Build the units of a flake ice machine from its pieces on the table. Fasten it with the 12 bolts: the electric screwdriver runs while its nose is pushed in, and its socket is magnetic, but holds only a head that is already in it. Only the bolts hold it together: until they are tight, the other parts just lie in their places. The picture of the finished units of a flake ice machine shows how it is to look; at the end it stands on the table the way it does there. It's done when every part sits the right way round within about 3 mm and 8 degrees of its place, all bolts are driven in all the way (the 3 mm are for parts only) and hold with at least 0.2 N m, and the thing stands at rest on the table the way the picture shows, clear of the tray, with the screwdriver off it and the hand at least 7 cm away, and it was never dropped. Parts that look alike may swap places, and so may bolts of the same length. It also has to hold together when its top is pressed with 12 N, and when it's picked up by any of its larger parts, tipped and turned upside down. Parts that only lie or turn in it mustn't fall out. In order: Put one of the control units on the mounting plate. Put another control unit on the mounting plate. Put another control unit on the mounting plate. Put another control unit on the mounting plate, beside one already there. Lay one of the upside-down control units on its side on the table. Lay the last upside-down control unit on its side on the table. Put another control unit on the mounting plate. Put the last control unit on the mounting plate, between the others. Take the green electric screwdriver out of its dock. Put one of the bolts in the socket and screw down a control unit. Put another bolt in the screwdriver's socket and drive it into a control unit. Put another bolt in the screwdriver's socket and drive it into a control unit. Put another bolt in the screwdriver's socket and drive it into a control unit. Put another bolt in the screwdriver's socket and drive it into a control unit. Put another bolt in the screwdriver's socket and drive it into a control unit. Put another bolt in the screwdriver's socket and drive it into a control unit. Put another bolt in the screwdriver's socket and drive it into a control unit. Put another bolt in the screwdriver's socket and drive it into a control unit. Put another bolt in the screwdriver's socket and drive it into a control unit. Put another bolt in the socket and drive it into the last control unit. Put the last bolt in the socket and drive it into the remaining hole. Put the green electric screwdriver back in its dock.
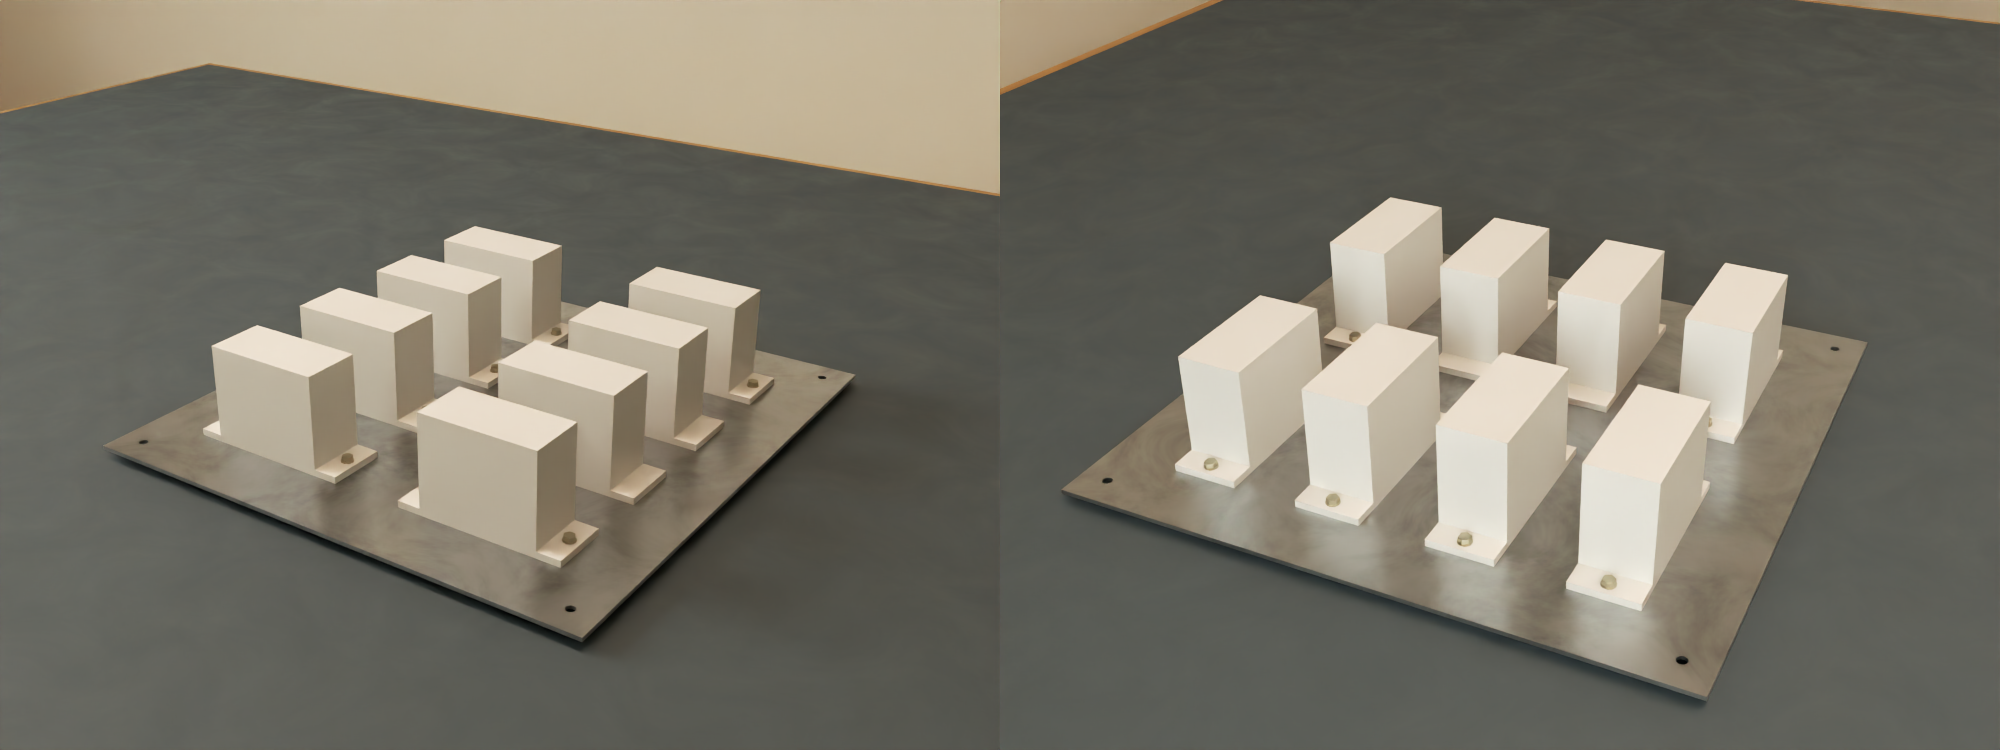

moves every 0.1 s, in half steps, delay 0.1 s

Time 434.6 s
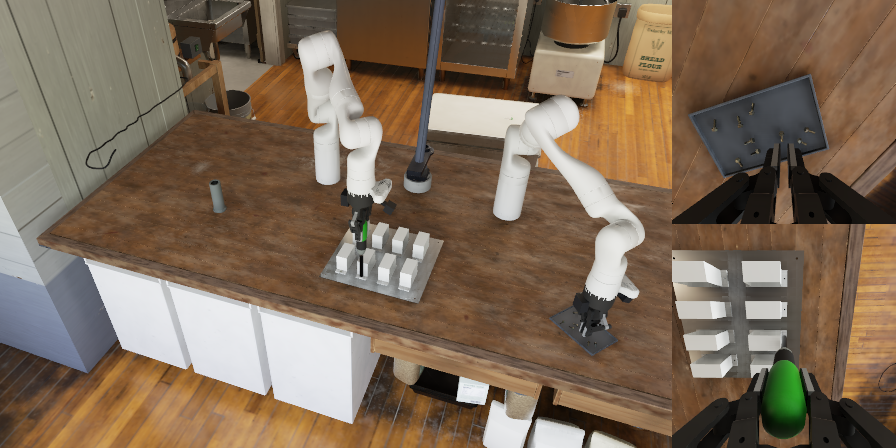C539 R511754555502600501462501408034e485649622 L657790493500600499519499402007e625665548

hold
hold
hold
R499512502
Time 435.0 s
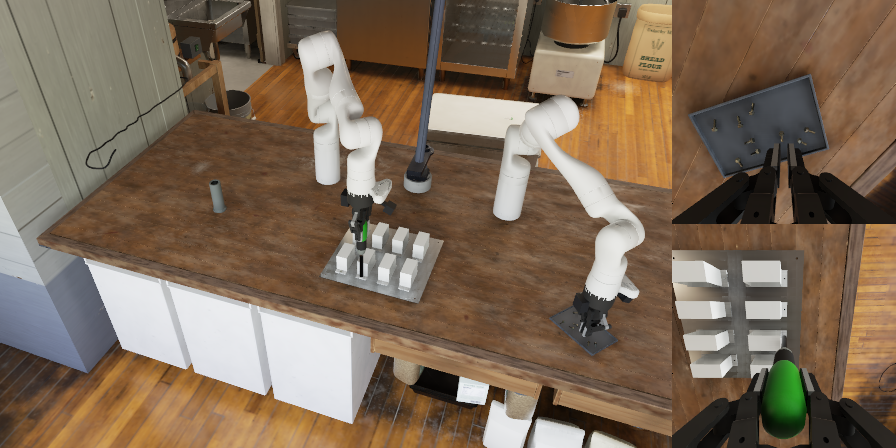C539 R511754555502600501462501408034e485649622 L657790493500600499519499402007e625665548

hold
hold
hold
R500512500
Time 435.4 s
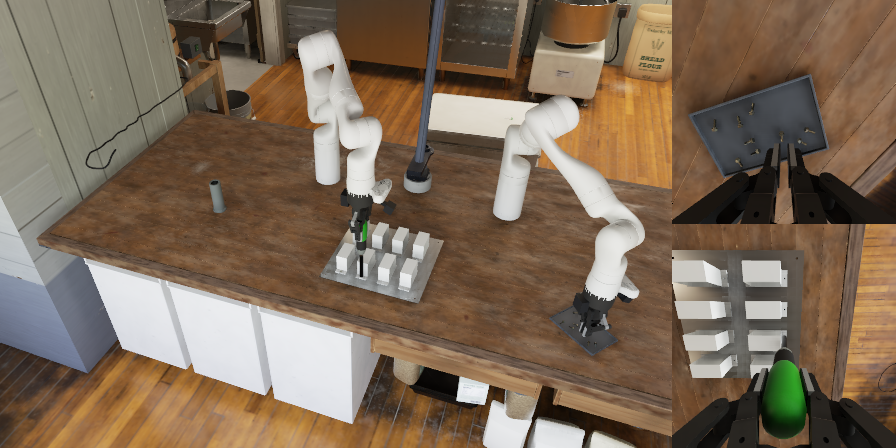C539 R511754555502600501462501408034e485648623 L657790493500600499519499402007e625665548

hold
hold
hold
R500512500
